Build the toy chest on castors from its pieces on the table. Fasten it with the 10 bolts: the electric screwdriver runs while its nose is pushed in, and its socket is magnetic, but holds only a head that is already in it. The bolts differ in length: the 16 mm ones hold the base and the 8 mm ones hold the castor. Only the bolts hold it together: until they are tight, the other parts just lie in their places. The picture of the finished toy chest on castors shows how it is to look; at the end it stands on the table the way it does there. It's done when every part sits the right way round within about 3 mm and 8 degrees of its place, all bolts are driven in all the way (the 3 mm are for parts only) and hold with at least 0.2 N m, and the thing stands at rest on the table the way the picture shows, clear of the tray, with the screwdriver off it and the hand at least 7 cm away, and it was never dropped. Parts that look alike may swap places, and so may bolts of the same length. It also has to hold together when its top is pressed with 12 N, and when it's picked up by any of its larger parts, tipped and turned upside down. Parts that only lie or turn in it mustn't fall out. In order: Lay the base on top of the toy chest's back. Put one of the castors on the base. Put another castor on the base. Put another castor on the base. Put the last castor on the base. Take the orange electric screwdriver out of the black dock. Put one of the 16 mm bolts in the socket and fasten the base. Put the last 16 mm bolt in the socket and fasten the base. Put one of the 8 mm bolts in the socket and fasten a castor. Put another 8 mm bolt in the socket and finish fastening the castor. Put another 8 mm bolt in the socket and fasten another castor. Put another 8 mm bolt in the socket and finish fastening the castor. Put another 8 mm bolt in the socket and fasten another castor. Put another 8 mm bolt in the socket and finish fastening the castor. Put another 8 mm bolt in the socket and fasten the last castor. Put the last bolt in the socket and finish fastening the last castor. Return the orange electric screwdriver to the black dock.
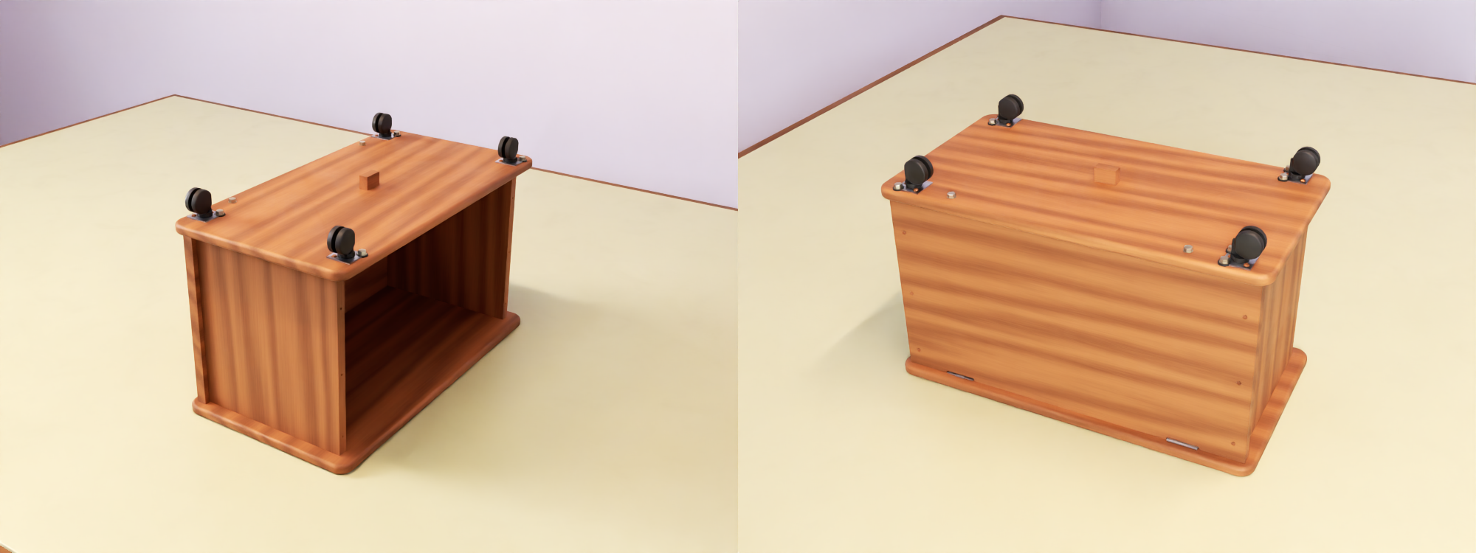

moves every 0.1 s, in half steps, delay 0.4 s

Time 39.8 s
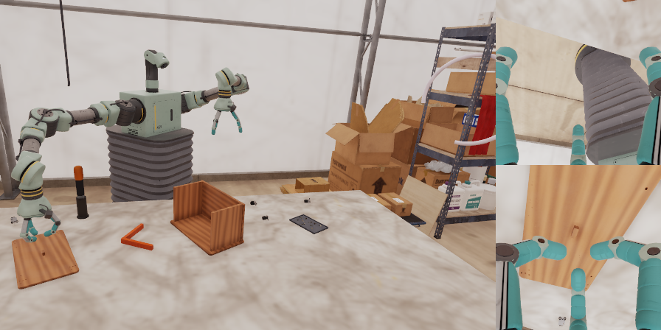C518 R335658497500600500413500451030t500477633i520512633m480511633e313573559 L476587640500600500452500412142t500582647i571459647m429459647e491540708

hold
hold
hold
hold
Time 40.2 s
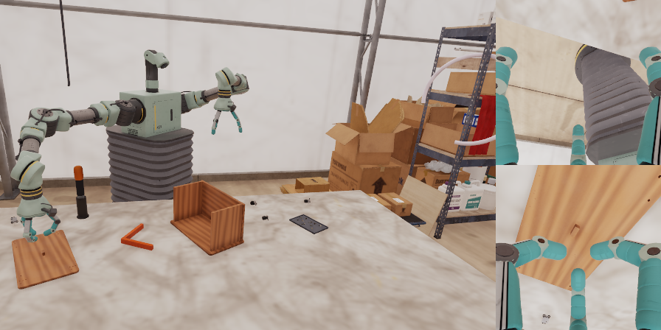C518 R334658497500600500420500441030t500477633i520512633m480511633e313573559 L476587640500600500452500412142t500582647i571459647m429459647e491540708

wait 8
R499496503500504500500
R499496503500512500500
R501496502500528500500
R502496504500546500500
R502496504500564500500
R502494506500580500500
R502496506498592501500
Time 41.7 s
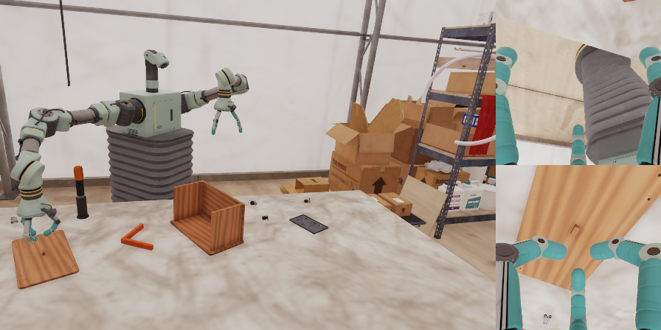C518 R334658497500600500418500443030t500477633i520512633m480511633e313573559 L476587640500600500452500412142t500582647i571459647m429459647e491540708

R502496506498598501500
R502496506498600501500
R502496506499600498500
R502496506499600498500
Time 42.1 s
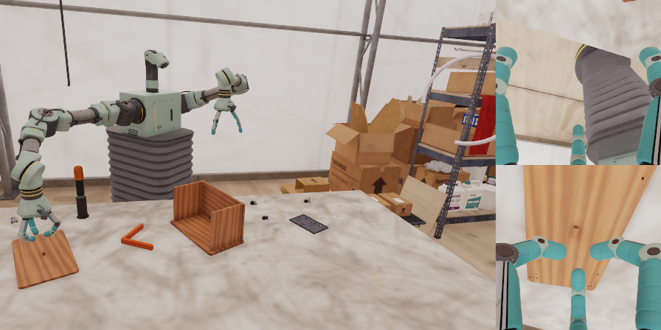C518 R335658497500600501404500472030t500477633i520512633m480511633e313573559 L476587640500600500452500412142t500582647i571459647m429459647e491540708

R502498506500600500500
R502496506500602500500
R502496506500602500500
R502496506500602500500
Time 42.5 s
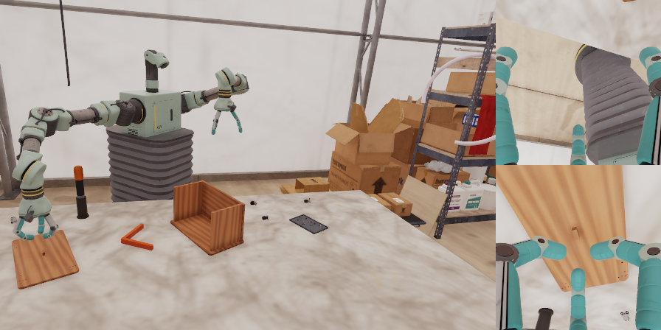C518 R335658497500600500403500523030t500477633i520512633m480511633e313573559 L476587640500600500452500412142t500582647i571459647m429459647e491540708

R502496504500600500500
R502496504500600500500
R502496506500600500500e502510499
R502496506500600500500
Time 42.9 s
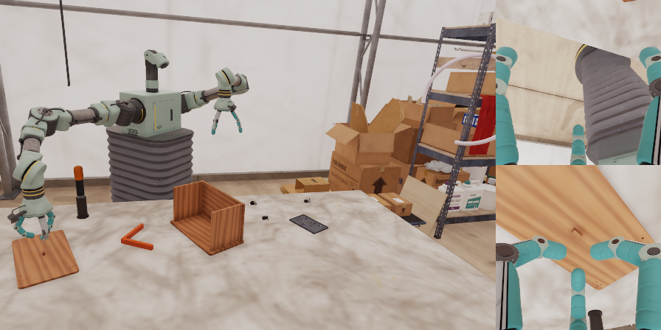C518 R335658498500600500427500569030t500477633i520512633m480511633e313572559 L476587640500600500452500412142t500582647i571459647m429459647e491540708

R502496506500600500500
R502496506500602500500
R502496506500602500500
R502498506500602500500
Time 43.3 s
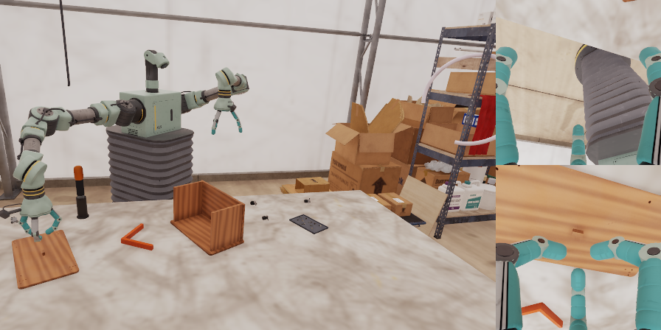C518 R336658498500600501471499596030t500477633i520512633m480511633e313572559 L476587640500600500452500412142t500582647i571459647m429459647e491540708

R502496506500600500500
R502496506500596500500
R502496504500588500500
R502496504500572500500
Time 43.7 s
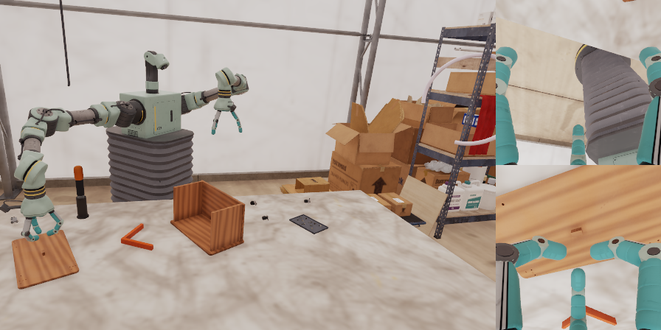C518 R336658498500600501523499597030t500477633i520512633m480511633e313573560 L476587640500600500452500412142t500582647i571459647m429459647e491541708

R502496504500554500500
R502498504500536500500
hold
hold
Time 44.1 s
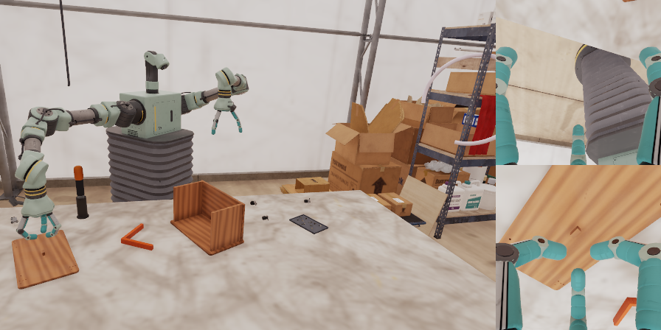C518 R337658499500600501566499575030t500477633i520512633m480511633e312572560 L476587640500600500452500412142t500582647i571459647m429459647e491541708

hold
R499496503
hold
hold
